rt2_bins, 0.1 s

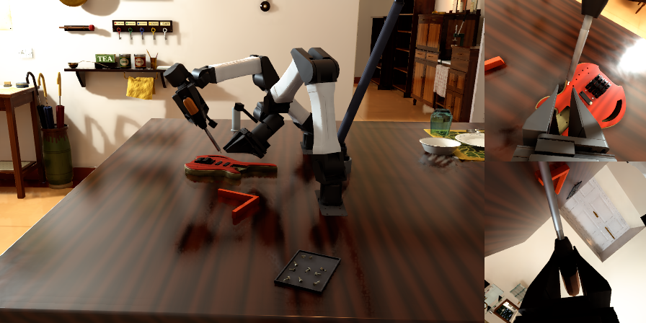R 452 106 950, -24 95 -21, -85 -11 51, 29. L 367 76 854, 72 25 -65, 35 -94 3, 24. Camera 263 1599 1262, 4 -96 -28, -100 -4 1

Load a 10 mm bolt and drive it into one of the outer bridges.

0 129 122 131 129 117 117 189 128 128 128 128 128 128 172
